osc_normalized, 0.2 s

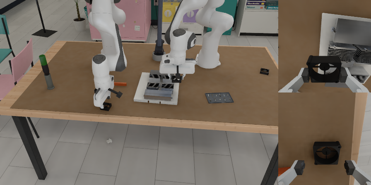R 626 -266 43, -1 1 -100, 98 -17 -1, 75. L 467 133 128, 1 0 -100, 6 -100 0, 52. Camera 1746 107 939, -80 -12 -59, -13 99 -3

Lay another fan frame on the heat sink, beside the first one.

[-0.001, 0.000, -0.024, 0.000, 0.000, 0.000, -0.87, -0.023, -0.180, -0.030, 0.003, 0.004, -0.101, -0.11]
